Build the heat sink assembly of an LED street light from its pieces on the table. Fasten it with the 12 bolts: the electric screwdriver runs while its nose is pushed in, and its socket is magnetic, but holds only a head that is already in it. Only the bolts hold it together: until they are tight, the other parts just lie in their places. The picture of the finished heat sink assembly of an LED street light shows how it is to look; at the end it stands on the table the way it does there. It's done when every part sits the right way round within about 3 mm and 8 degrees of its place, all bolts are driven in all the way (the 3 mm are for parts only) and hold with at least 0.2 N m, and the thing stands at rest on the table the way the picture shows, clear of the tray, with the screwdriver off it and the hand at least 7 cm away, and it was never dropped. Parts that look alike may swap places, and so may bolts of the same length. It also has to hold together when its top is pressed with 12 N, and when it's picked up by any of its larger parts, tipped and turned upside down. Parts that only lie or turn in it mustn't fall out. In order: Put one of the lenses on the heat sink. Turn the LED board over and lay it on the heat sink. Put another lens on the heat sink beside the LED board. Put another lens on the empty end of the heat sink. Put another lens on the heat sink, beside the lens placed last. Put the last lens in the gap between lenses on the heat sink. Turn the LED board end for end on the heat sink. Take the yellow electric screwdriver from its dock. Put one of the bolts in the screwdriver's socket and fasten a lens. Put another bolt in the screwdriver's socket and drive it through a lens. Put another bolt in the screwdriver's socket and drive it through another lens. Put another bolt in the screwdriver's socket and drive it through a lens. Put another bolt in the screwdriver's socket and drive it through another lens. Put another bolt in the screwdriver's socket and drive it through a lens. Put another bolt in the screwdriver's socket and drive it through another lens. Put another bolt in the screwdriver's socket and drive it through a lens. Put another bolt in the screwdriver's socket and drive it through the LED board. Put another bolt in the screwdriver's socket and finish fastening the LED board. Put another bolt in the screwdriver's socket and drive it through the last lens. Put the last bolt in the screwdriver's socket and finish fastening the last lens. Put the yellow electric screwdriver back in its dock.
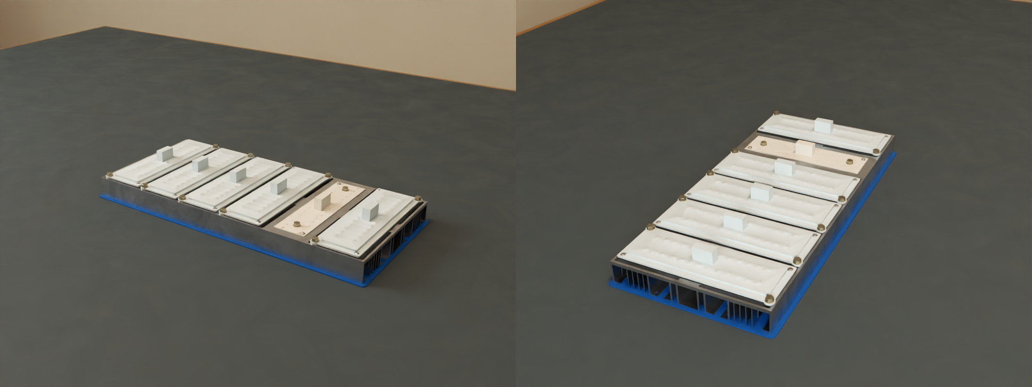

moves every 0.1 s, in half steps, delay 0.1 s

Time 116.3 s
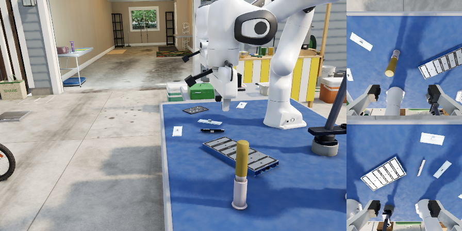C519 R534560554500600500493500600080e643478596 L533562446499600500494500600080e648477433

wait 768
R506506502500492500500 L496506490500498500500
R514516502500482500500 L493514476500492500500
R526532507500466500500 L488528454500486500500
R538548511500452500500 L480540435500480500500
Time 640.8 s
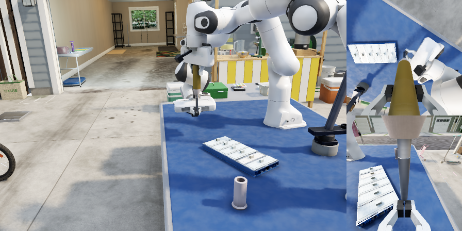C519 R523605554506525403400500494002e589494610 L524558554500600500447500585035e607499467

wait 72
R500500500500500500515
R500500500500500500510
hold
hold
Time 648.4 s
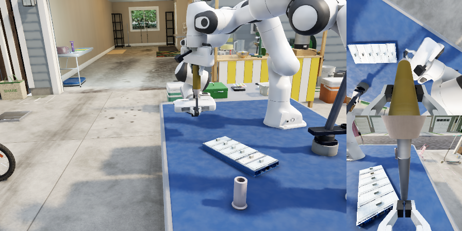C519 R523605554506525403400500494009e589494610 L524558554500600500448500585035e607499467

hold
hold
hold
R500498512
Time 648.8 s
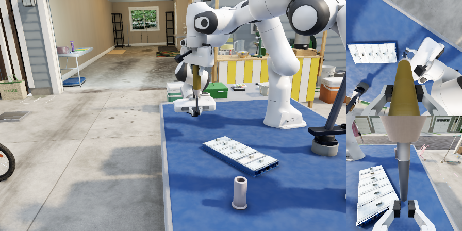C519 R523605554506525403400500494012e589494610 L524559554500600500448500585035e607499467

R497494530
R492496552504498506500 L500494488
R488502566510496514500 L501494470
R483512585519492525500 L514500450
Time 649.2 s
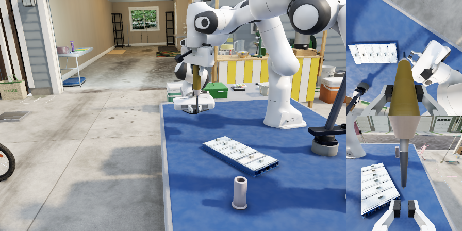C519 R522604561506527404400497493012e590493612 L524558552500600500448500585035e607499466

R481520599527488533500 L532514435
R479524603529486537500 L547526424
R476526605531484537500 L553536418
R480528607533480535500 L548554426
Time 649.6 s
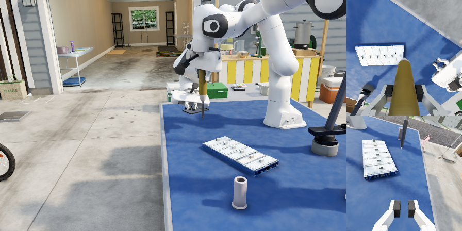C519 R518609585505549413406473479012e591492616 L532564535499600501448499585035e619487455

R482526609533478535500 L538572443
R486528612533476533500 L521586467
R488528612533474531497 L508584486
R494530610533472531507 L502566498
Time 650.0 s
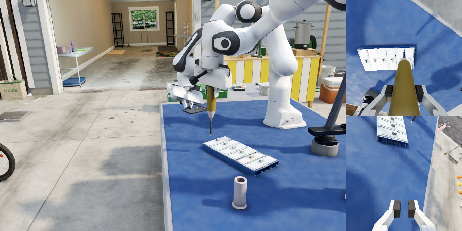C519 R515614606505567426418460458012e591493619 L537579527499600501447499585035e622485452

R500530608533470529500e498502504 L500542500
R508528608535470527500 L500516500
R516526607535468525500
R524526607533466523500
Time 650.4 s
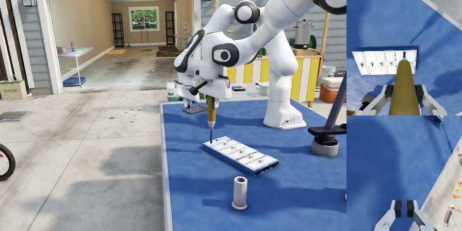C519 R517621632503585448443459429009e591493621 L537587527500600500447499585035e618487454

R530526607533464519500
R533524603533466517500e513498532
R535524595532468515500e526496563
R535522593532466513500e533498579
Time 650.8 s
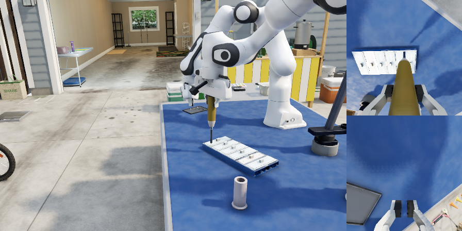C519 R523626652503594467466470411009e592493625 L537587527500600500447499585035e619487454

R537522599532464511500e534504575 L498498500
R537522599530466509500e526508565
R535524593526470507500e516512553
R528522573522474505500
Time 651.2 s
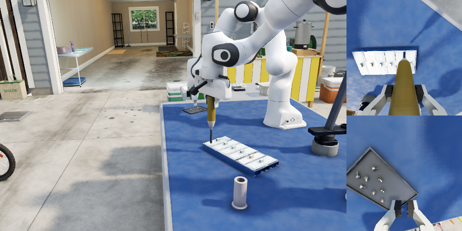C519 R531630672502599490492490401009e599493640 L537587527500600500447500585035e618487454

R516520547516482503500e501512524
R507514520510490502500
R504506508 L500498500
hold
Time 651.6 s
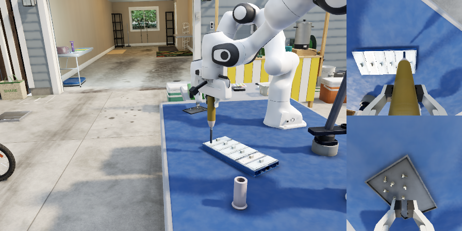C519 R534634681500600500504500400009e600496646 L537587527500600500447500585035e618487454

hold
hold
R500500500
hold
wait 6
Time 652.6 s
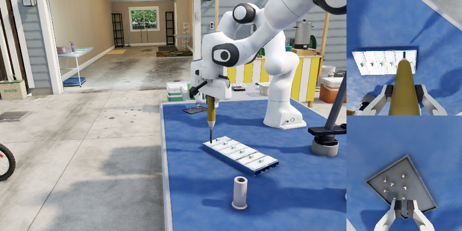C519 R534634681500600500504500400009e600496646 L537587527500600500447500585035e618487454

hold
hold
hold
hold
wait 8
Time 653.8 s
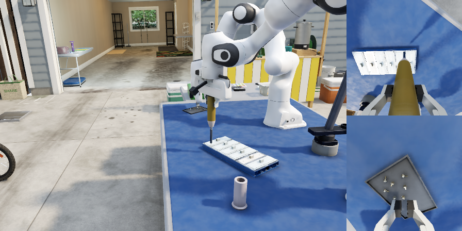C519 R534634681500600500504500400009e600496646 L537587527500600500447500585035e618487454

hold
hold
hold
hold
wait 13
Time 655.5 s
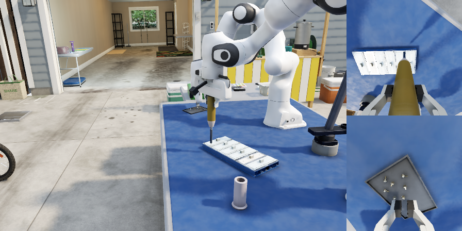C519 R534634681500600500504500400009e600496646 L537587527500600500447500585035e618487454

hold
hold
hold
hold
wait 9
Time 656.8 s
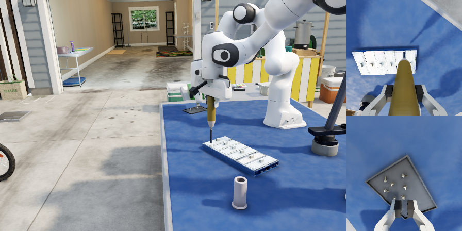C519 R534634681500600500504500400009e600496646 L537587527500600500447500585035e618487454

hold
hold
hold
hold
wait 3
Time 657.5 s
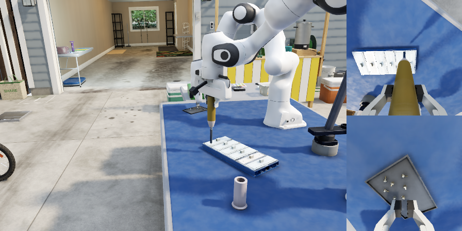C519 R534634681500600500504500400009e600496646 L537587527500600500447500585035e618487454

hold
hold
hold
hold
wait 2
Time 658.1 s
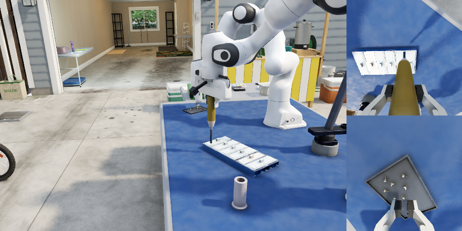C519 R534634681500600500504500400009e600496646 L537587527500600500447500585035e618487454

hold
hold
hold
hold
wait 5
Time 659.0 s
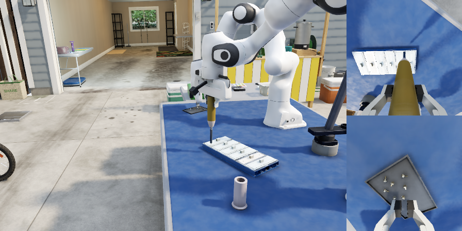C519 R534634681500600500504500400009e600496646 L537587527500600500447500585035e618487454

hold
hold
hold
hold
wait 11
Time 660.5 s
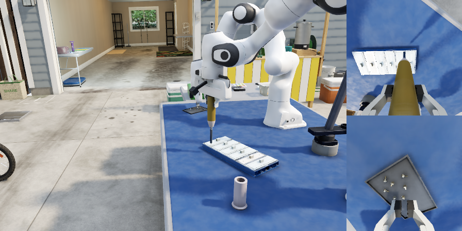C519 R534634681500600500504500400009e600496646 L537587527500600500447500585035e618487454

hold
hold
hold
hold
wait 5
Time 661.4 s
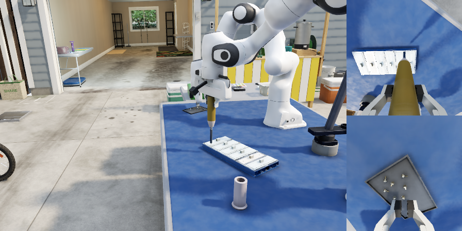C519 R534634681500600500504500400009e600496646 L537587527500600500447500585035e618487454

hold
hold
hold
hold
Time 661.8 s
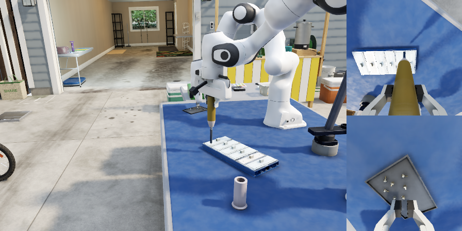C519 R534634681500600500504500400009e600496646 L537587527500600500447500585035e618487454

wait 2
L502500500
L504506502
L504512504
L504512504
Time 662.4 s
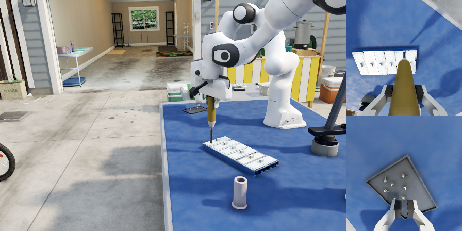C519 R534634681500600500504500400009e600496646 L538588527500600500447500585035e618487454

L502508502
L500506500
hold
L500504500
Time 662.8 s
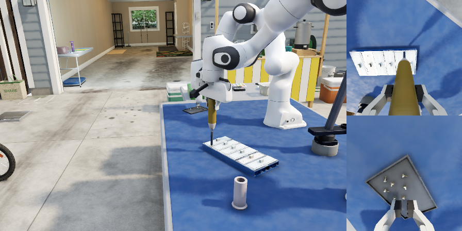C519 R534634681500600500504500400009e600496646 L538590528500600500447500585035e617487455

hold
L500502500
hold
hold
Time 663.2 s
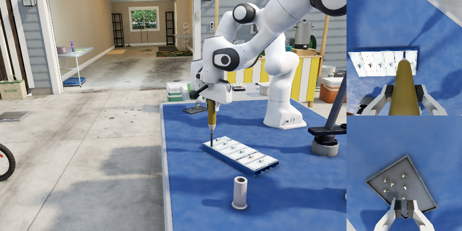C519 R534634681500600500504500400009e600496646 L538591528499600500447500585035e617488455

hold
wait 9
R500502500500496500500 L500500500
R500510498500490500500 L500506500
R500518496500484500500 L500510500
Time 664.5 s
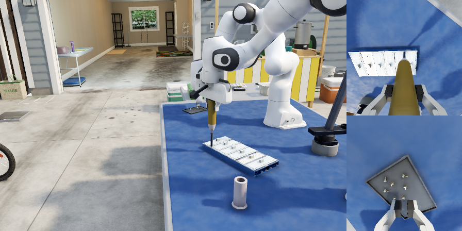C519 R534634681500600500506500400009e599496646 L538591528499600500447500585035e617488455

R500524496500484500500 L500512500
R500522496500488500500e501516528 L500516500
R500518498
R500514500 L500510498
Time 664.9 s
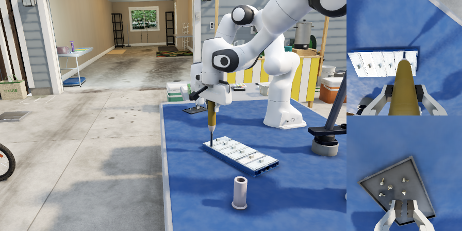C519 R534638680501600500516500401009e599498650 L538592528500600500447500585035e616488455

R500510500e502508514
R500510500
R500508502 L502512500
R498504500e504506512
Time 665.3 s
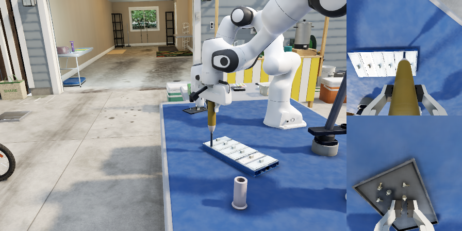C519 R534641680500600500516500401009e599501653 L538593528500600500447500585035e616488455

hold
hold
hold
R500502500500500500497
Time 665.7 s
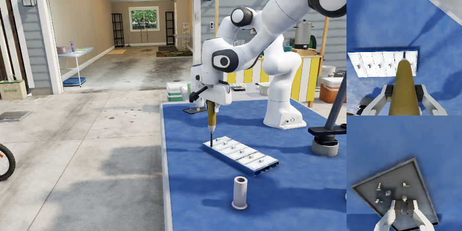C519 R534641681500600500516500401009e600501654 L538593528500600500447500585035e616488456

hold
hold
R500500500500500500497
hold
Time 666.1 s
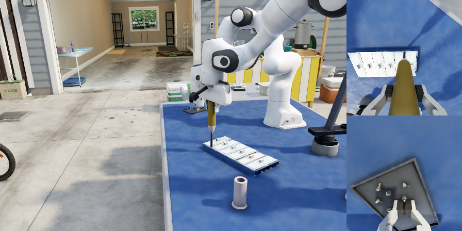C519 R534641681500600500516500401002e599501654 L538593528500600500447500585035e616488456

hold
R500500500500500500507
hold
hold
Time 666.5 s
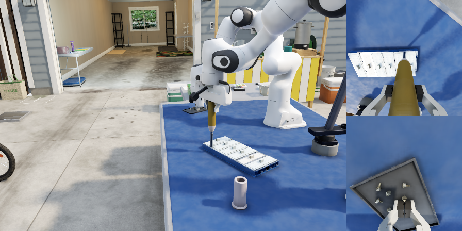C519 R534641681500600500516500401001e600501654 L538593528500600500447500585035e616488456

hold
L502510498
hold
hold
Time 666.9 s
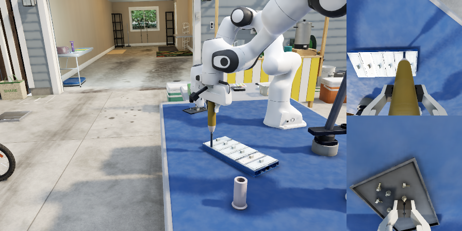C519 R534641681500600500516500401002e600501654 L538593528500600500447500585035e616488455

L500510500
L500512500
hold
hold
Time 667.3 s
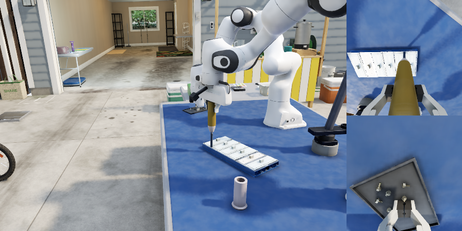C519 R534641681500600500516500401002e600501654 L538593528500600500447500585035e616488456

hold
hold
hold
hold
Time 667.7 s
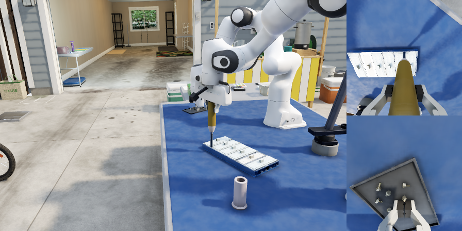C519 R534641681500600500516500401002e600501654 L538593528500600500447500585035e616488456

hold
hold
hold
hold
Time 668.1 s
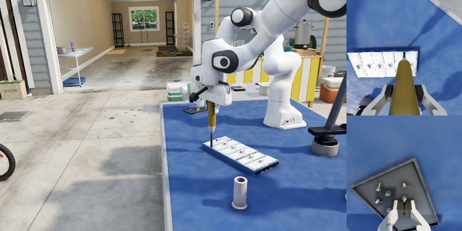C519 R534641681500600500516500401002e600501654 L538593528500600500447500585035e616488456

hold
hold
hold
hold
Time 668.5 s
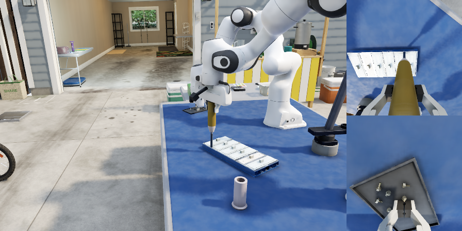C519 R534641681500600500516500401002e600501654 L538593528500600500447500585035e616488456

hold
hold
hold
hold
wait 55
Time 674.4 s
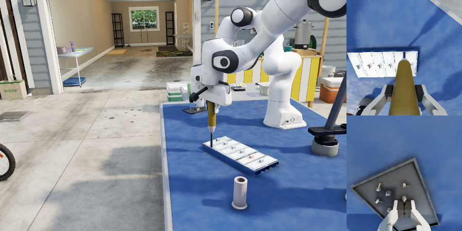C519 R534641681500600500516500401002e600501654 L538593528500600500447500585035e616488456

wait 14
R500492500 L500502498
R500476502e520488501 L500488498
R500456502496504500500e540480507 L500468498
R502444500486514498500e556478514 L500446500
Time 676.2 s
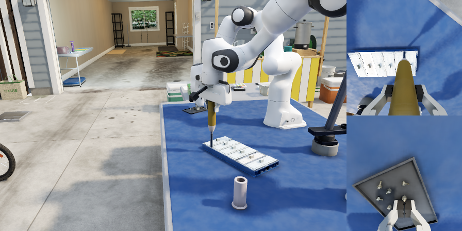C519 R534639681500600500516500401002e601500654 L538592528500600500447500585035e616488455

R502438498474530495500e561482522 L490422508
R500436496464546491500e563490528 L475414517
R496436488456556487500 L463410527
R489440478453556482500 L457410533
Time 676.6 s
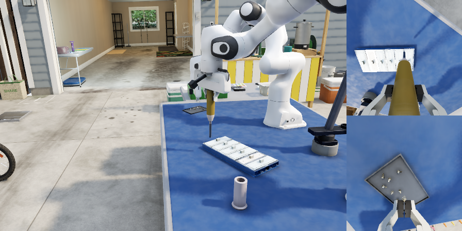C519 R534625680502598480489481402002e615496658 L534576530500600500447500585035e619486454

R481440463453554476500 L459416535
R474440451453552470500 L463422533
R466438441453550466500 L471438527
R462440435453548464500 L479460523
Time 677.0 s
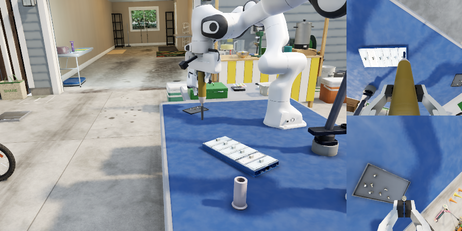C519 R531614673504588452452459422002e616496659 L527560536500600500447500585035e615489457

R460444433455544460500 L489482516
R460450435455540456500 L496494506
R462454435454536452500
R464458437454534448500
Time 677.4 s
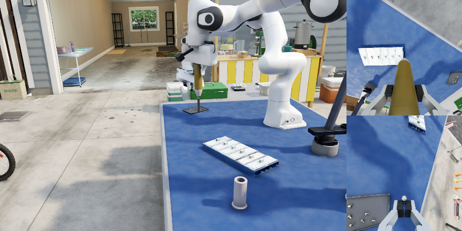C519 R522601660505567426419459458002e613500662 L524555540500600500448500585035e613491459

R468462435454530446500 L500498500
R472466433456526445500
R474470425462518453500
R475474413475510469500
